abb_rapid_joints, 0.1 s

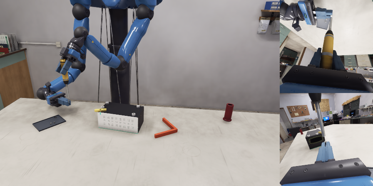R joints 24 6 72 90 -89 78, 521 -168 101, 44 90 0, 90 -44 0, 2. L joints -42 29 106 -4 -97 5, 540 -170 291, 51 -36 -78, 57 82 0, 34. Torso joints 657. Base. Camera 1505 341 609, -91 -10 -39, -11 99 1
T_ROB_R: MoveAbsJ [24.0,5.9,72.3,90.4,-88.7,77.8], vmax, fine, tool0;
T_ROB_R: g_MoveTo 2.5;
T_ROB_L: MoveAbsJ [-41.6,29.4,106.4,-4.3,-96.5,4.7], vmax, fine, tool0;
T_ROB_L: g_MoveTo 34.1;
Set_torso [657.2];
Set_base [0.0,0.0,0.0];

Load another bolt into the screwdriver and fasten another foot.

T_ROB_R: g_MoveTo 5.6;
T_ROB_L: MoveAbsJ [-41.5,28.4,105.9,-4.2,-95.1,4.7], vmax, fine, tool0;
T_ROB_L: g_MoveTo 24.3;
Set_base [0.0,0.1,0.0];
